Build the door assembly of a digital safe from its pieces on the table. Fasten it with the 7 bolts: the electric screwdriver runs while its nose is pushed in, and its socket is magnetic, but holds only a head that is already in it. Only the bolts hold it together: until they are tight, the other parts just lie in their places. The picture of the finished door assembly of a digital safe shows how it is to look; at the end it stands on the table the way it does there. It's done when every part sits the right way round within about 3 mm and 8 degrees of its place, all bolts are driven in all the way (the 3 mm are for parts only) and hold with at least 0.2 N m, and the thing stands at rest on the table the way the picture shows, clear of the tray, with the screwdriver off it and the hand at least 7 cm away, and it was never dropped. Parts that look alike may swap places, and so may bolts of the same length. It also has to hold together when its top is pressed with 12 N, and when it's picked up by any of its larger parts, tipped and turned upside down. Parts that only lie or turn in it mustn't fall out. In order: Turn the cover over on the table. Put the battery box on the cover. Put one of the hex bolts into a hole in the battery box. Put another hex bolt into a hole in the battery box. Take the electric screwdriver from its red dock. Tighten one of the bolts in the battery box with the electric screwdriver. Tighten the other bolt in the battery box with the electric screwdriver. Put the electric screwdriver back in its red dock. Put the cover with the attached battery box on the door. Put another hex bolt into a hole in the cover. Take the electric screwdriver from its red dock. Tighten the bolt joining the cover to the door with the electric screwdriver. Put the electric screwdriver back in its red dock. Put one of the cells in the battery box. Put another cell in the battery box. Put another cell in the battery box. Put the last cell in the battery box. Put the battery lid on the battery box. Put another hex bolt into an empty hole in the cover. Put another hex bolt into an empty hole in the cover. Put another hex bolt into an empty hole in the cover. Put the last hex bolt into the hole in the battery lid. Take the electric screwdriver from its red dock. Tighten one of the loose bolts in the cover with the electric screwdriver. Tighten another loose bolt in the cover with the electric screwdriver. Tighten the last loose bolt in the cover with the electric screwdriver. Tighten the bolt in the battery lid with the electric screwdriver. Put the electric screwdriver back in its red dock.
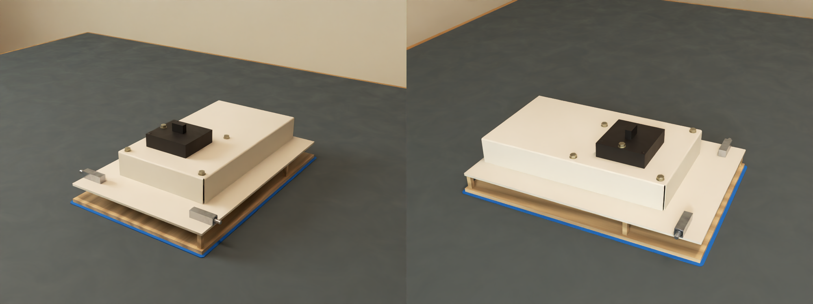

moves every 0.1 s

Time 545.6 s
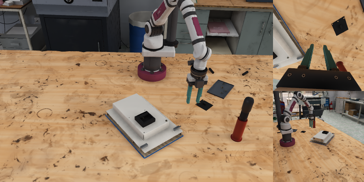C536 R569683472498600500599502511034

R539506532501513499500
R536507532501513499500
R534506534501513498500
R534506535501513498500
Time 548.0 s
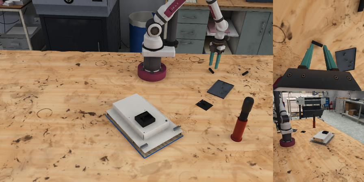C536 R618696573500600500553499415034

R500500502501501500500
hold
hold
hold
hold
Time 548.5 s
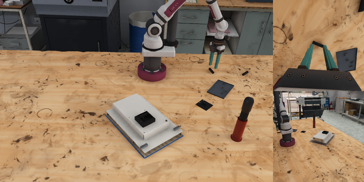C536 R618696573500600500552500414034

hold
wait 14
R500502500
R500506500500499500500
R500509500
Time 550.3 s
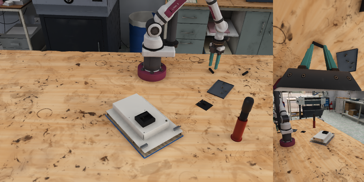C536 R618698573500600500553500415034

R500509500500499500500
R500507501500499500500
R500506501
R500506501
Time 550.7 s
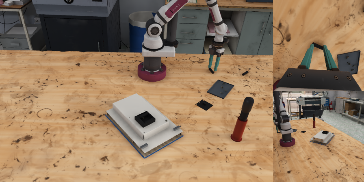C536 R618701573500600500553500415034

R500505500
R500504500
hold
R497503499
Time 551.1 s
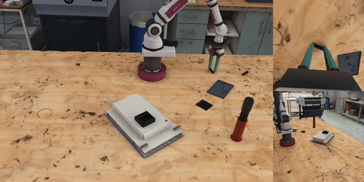C536 R618701573500600501553501415034

R493503498
R489503497
R488503497
R487503497
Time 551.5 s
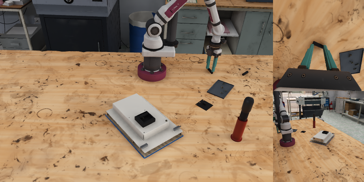C536 R614701572501600500553500415034

R487503496
R489503497
hold
hold
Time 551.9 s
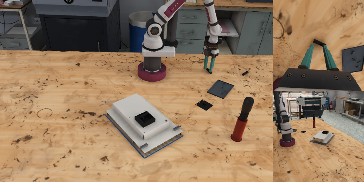C536 R611701572501600500553500415033

hold
hold
hold
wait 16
R501503500
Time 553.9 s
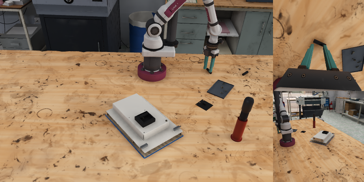C536 R611701572501600500553500415033

R506503501
R510503502
R511503502
R512503502
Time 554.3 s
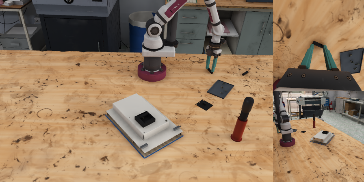C536 R615701573500600500553500415033

R512503502
R510503502
hold
R502502500
